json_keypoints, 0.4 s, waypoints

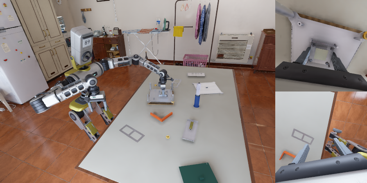R 371 -229 272, 0 0 -100, -87 -50 0, 82. L 538 430 46, 2 -1 -100, 38 -93 1, 67. Base. Camera 1049 -774 873, -48 71 -52, 86 51 -9
{"right": {"points": [371.1, -229.1, 391.9, 415.2, -203.7, 271.8, 326.5, -254.8, 272.0]}, "left": {"points": [536.1, 431.2, 166.4, 554.7, 390.0, 47.0, 521.9, 470.8, 45.8]}, "base": [0.0, 0.0, 0.000]}

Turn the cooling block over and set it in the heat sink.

{"right": {"points": [370.8, -229.3, 392.0, 414.9, -203.9, 271.9, 326.2, -255.0, 272.2]}, "left": {"points": [536.1, 429.5, 165.4, 551.4, 394.1, 45.7, 523.9, 463.9, 45.0]}, "base": [-0.2, 0.0, 0.000]}
